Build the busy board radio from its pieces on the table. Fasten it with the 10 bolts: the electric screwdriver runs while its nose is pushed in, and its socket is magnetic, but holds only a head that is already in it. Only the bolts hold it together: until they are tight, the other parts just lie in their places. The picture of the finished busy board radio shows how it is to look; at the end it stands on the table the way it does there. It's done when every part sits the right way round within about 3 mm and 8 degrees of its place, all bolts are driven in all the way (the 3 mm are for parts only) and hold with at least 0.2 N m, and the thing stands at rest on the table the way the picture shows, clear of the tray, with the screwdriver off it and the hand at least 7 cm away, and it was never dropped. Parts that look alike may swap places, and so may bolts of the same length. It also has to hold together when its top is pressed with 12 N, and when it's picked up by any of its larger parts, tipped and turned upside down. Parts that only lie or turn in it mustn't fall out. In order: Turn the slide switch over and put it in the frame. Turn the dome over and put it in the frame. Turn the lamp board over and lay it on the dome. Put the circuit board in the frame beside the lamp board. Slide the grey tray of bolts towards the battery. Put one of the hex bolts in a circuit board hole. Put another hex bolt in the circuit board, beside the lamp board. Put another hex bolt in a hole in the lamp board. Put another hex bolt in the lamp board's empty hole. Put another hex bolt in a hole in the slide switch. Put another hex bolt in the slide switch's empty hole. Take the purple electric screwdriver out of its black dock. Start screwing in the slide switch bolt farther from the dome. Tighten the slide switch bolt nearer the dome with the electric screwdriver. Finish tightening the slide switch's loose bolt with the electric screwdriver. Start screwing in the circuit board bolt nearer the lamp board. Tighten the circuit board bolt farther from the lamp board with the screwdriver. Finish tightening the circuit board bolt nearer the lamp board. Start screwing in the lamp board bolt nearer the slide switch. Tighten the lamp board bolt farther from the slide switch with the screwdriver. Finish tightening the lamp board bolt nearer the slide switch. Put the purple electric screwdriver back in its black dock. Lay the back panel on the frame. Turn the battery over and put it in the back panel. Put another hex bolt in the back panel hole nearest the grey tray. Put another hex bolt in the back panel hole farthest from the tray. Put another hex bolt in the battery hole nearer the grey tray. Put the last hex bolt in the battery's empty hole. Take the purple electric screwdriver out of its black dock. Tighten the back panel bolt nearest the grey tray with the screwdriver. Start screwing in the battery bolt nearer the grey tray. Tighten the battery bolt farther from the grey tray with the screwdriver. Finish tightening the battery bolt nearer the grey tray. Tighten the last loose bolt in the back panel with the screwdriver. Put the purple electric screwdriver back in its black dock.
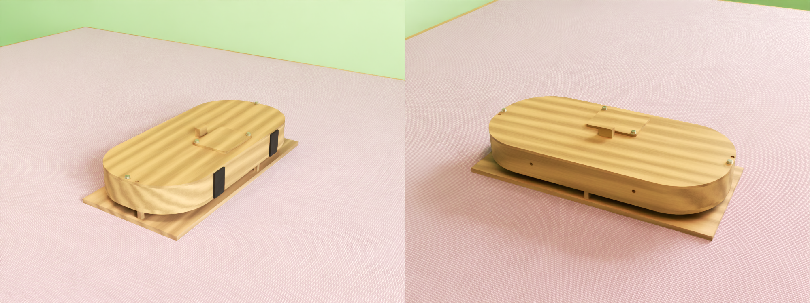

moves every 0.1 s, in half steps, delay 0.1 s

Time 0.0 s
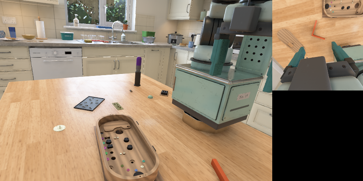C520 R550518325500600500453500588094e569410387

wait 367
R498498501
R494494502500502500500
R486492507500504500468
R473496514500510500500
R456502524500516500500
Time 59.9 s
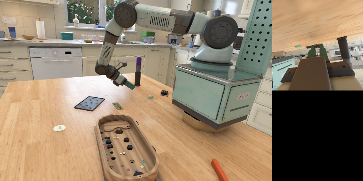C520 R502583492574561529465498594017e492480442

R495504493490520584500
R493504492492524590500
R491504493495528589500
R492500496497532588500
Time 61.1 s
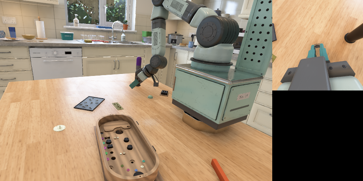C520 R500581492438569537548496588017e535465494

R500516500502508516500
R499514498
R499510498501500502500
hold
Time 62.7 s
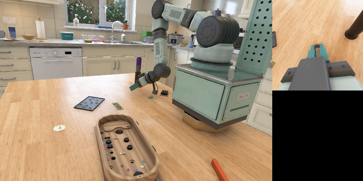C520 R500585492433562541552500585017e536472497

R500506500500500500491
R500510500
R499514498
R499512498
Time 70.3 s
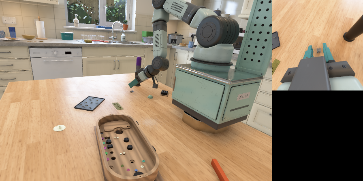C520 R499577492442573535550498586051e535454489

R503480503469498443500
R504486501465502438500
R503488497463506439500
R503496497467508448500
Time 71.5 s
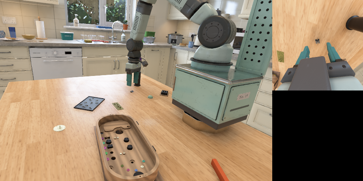C520 R500578491500600500554500584062e522443469

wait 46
R500502500500500500496
R500510500
R500520500
R500532500501500502496
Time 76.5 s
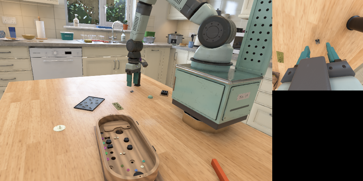C520 R500579491500600500554500584058e522444469

R499536503
R501536502500500500496
R500528500
R500520500500500500496
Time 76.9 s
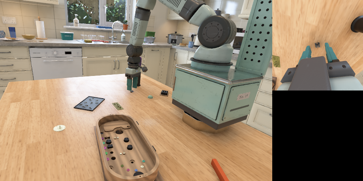C520 R500586492500600500554500584050e520450472

R500510500
R500504500501500502496
R500500500
R500498500500500500496
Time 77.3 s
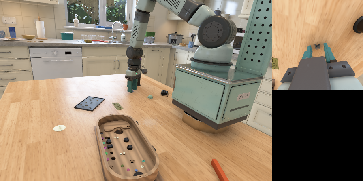C520 R500588492499600500554500584042e519452473

hold
R498500501500500500496
hold
hold
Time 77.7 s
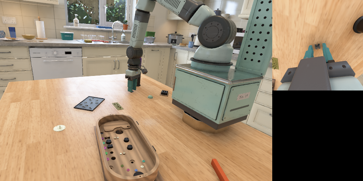C520 R500588492499600500554500584034e519452473

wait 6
R502504499
R502508499
hold
hold
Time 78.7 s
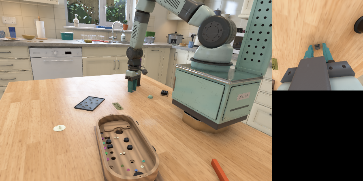C520 R500589492499600500554500584034e519452474

R499500498500500500496
hold
R500500500500500500496
hold
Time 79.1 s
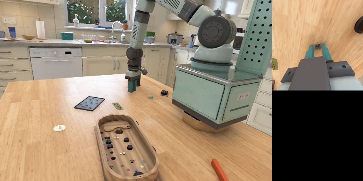C520 R500589491499600500554500584027e518453474

R500500500500500500496
hold
R502500499500500500496
hold
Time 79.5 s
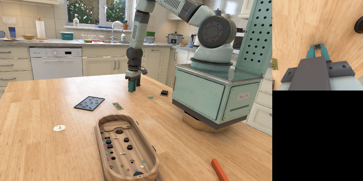C520 R500589491499600500554500584019e519453474

R500500500500500500496
hold
R500500500500500500496
hold
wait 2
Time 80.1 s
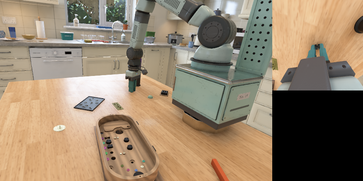C520 R501589491499600500554500584017e519453474

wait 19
R500496500
R500488500
R499478496
R499466490500496500500
R496460478500488500500
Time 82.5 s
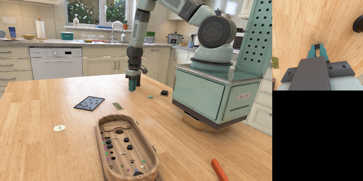C520 R500587491499600500554500584017e519451473

R492456460500476500500
R489460440498464501500
R486468418498454501500
R484476406499446503500
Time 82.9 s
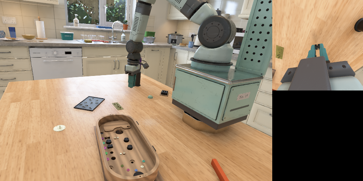C520 R499578483499600500540500592017e521442467

R481482399499442503500
R480484397499440503500
R478488397501442502500
R478488395499440503500
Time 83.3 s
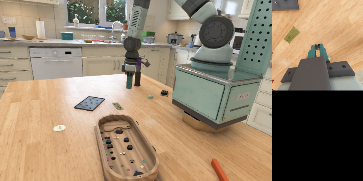C520 R495574463497600499501501600017e518437456

R480490397499442503500
R480488397499442503500
R481488394499442503500
R485488393499440503500
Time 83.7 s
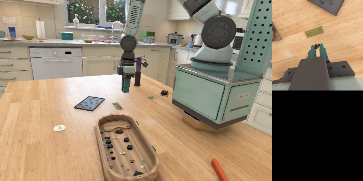C520 R491572442496600497459501591017e515434442

R489490391499440503500
R487490392499442503500
R484488395499442503500
R482488396499440503500
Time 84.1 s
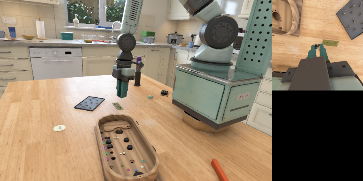C520 R488569417496600495422500562017e513432425

R484492395499440504500
R484494395499440504500
R488494394497440503500
R488494396497442503500
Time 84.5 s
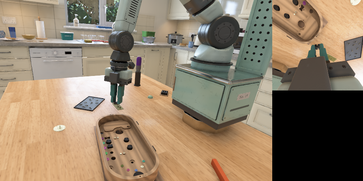C520 R484567395496600493403498524017e512433415

R488498396498442505500
R488504400499444504500
R489514417499454503500
R492522435499464503500
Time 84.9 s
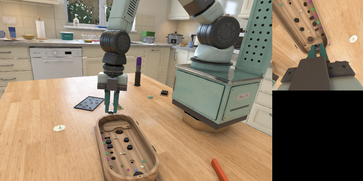C520 R482567377497600491401496488017e510436409

R493524458499476503500
R496522476498486501500
R499518490
R499512496
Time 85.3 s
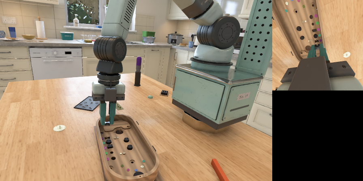C520 R481572367498599490405495468017e506442404

R500506500
hold
hold
hold
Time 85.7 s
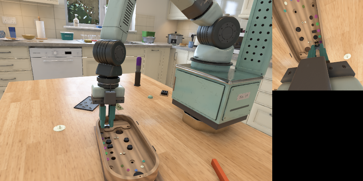C520 R481573366498599489405495468017e505443404

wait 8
R500502500
R500508500
R502516499
R502526499
R502534499
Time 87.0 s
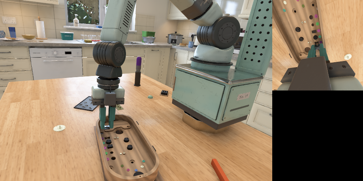C520 R481575366498599490405495468017e505444403

R504534499
R502528499
R502520499
R500512500
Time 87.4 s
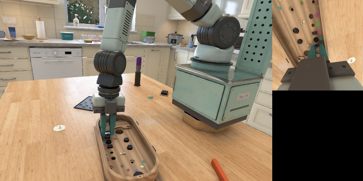C520 R481582366498599490405495468017e503449400

R498506501
hold
R500500500
hold
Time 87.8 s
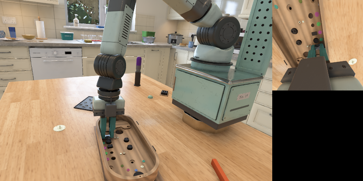C520 R481583366498599489405495468017e502450399

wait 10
R500502500
R500504500
R500504500
R500504500
hold
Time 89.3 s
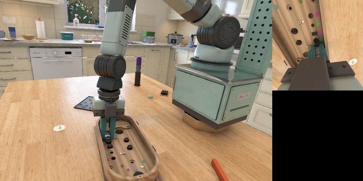C520 R481584366498599489405495468017e502450399

hold
R501502502
R501502504
hold
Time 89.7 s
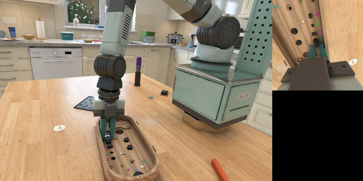C520 R481584366498599489405495468017e502451399

R501502504503500501500
R501502504507500502500
R501502502511500500500
R500502500513500500500
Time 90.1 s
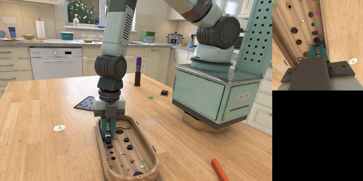C520 R482584367497600492405495468017e503450397

R500502500511500502500
R502502499507500502500
R500502500
hold
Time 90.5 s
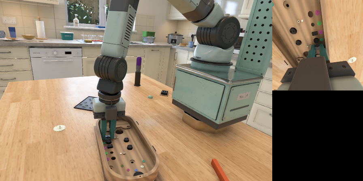C520 R482584367497600499405496468017e505450391

R500504500
hold
R500502500
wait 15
R500502500500500500514
R500500500500500500504
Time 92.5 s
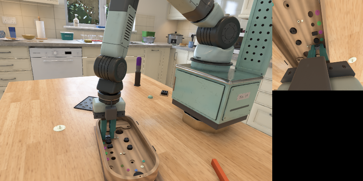C520 R481584367497600498405496468017e505450391

hold
R499500498500500500496
hold
R499500498500500500497
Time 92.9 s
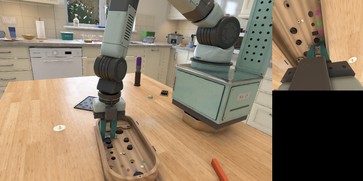C520 R482584367497600499405497468024e505450391

hold
hold
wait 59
R500498500
R500492500
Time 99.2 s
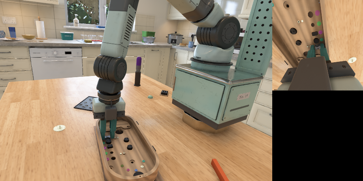C520 R481584366497600499405497468021e505450391

R500480500
R500464500
R501452502
R503442508502502499500
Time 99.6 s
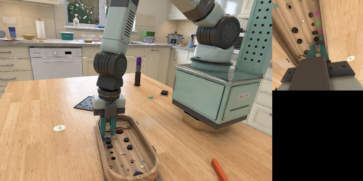C520 R481580366497600499405497468021e506447393

R503440520506506498525
R503448539509510495500
R508460563514518491500
R513478589519524489500
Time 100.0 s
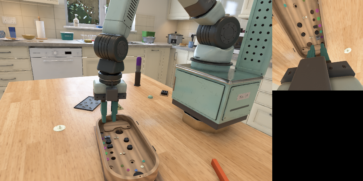C520 R482569371498600502404499472028e510438398

R518492604524528489500
R523500611526530489500
R524504610528530488500
R528508615528530488500
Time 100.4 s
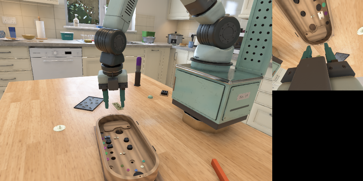C520 R486566390508598516401509491046e512435403

R531508612528530490500
R536508614530530489500
R539506609530528489500
R545508607529528492500
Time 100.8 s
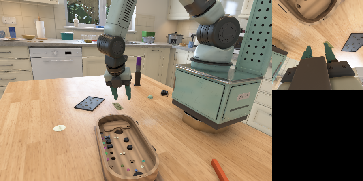C520 R492567414521592533403517515046e510437405

R548508604529526492500
R550508605531526491500
R550506603531526491500
R553508600531524493500
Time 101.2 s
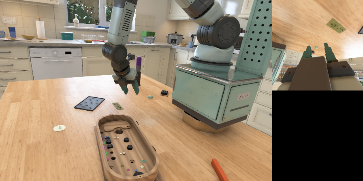C520 R502569436534582545409517537046e506442406

R558510598533524492500
R563510599533522492500
R564508592533522492500
R564510585531520493500
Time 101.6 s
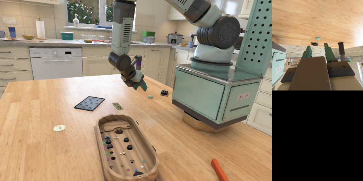C520 R514571457547568556418511556046e499452406

R560516574530516494500
R552526558523512494500
R539534539518510496500
R525536523512506498500
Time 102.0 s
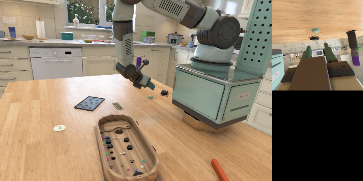C520 R526574472558554562426502567046e493466406

R510532509
R503524501
R502516499
hold
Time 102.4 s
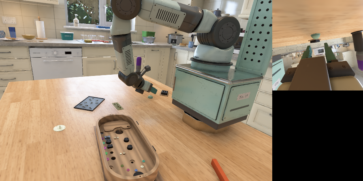C520 R530580475560550563428500569046e490476406

R500504500
hold
hold
hold
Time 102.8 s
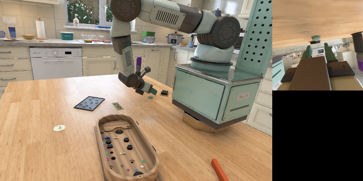C520 R530582475560550563428500569046e490477406

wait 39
R500504500500502500500
R500508500
R500514500500502500500
R501520502500502500500
R501520502
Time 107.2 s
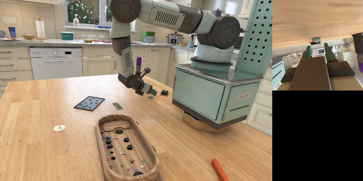C520 R530583475560550562428500570046e490479407

R501514502500502500500
R501508502
hold
hold
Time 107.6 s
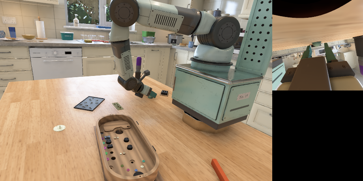C520 R530586476561550561429500571046e489482408

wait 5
R500502500
R498504501
R498504501
R500502500
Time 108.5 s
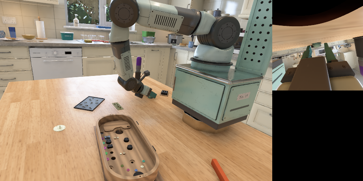C520 R530587476561550561429500571046e489482408

hold
R500500500500500500497
hold
hold
R500500500500500500497
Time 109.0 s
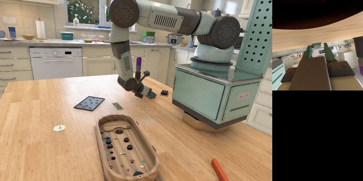C520 R530587476561550561429500571043e489482408

hold
R500500500500500500497
hold
R500500500500500500497
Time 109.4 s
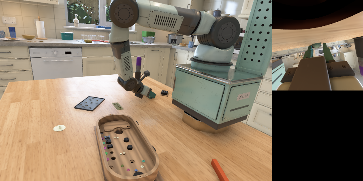C520 R530587476561550561429500571037e489482408

hold
R500500500500500500497
hold
R500500500500500500497
